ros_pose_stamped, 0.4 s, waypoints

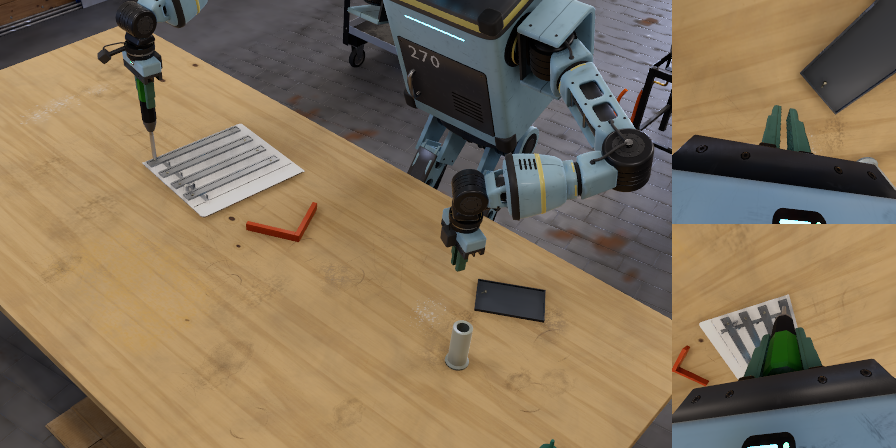R 613 -500 957, 0 0 -100, -18 -98 0, 33. L 419 317 823, -9 -4 -100, 44 90 -8, 10. Base. Camera 1605 1013 2036, -58 -51 -64, -68 73 3
right_pose: {position: {x: 0.6134, y: -0.5000, z: 0.9574}, orientation: {x: -0.996, y: 0.091, z: -0.001, w: 0.002}}
right_gripper: {position: 0.0327}
left_pose: {position: {x: 0.4186, y: 0.3168, z: 0.8227}, orientation: {x: -0.227, y: -0.973, z: 0.032, w: 0.038}}
left_gripper: {position: 0.0096}
base: {forward: 0.0000, left: 0.0000, turn_left: 0.000}

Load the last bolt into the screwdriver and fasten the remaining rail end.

right_pose: {position: {x: 0.6131, y: -0.4997, z: 0.9591}, orientation: {x: -0.996, y: 0.091, z: -0.001, w: 0.002}}
right_gripper: {position: 0.0001}
left_pose: {position: {x: 0.4087, y: 0.3677, z: 0.8131}, orientation: {x: -0.329, y: -0.944, z: 0.004, w: 0.005}}
left_gripper: {position: 0.0098}
base: {forward: 0.0001, left: 0.0001, turn_left: 0.000}
